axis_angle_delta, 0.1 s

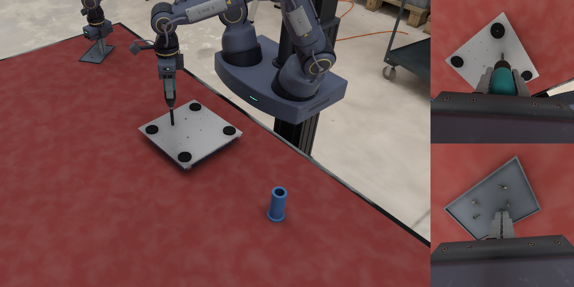R 451 -584 15, 0 0 -100, -98 -19 0, 2. L 510 39 179, 0 0 -100, -58 -81 0, 35. Base. Camera 1029 911 872, -46 -58 -67, -79 62 0

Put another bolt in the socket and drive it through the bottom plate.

right position: 0.0 0.0 -0.2; rotation: -0.57 0.81 0.09 0.1; gripper: 0.0
left position: 0.0 0.0 -0.4; rotation: -0.77 0.57 -0.30 0.2; gripper: 0.1
base: 0.0 0.0 0.0
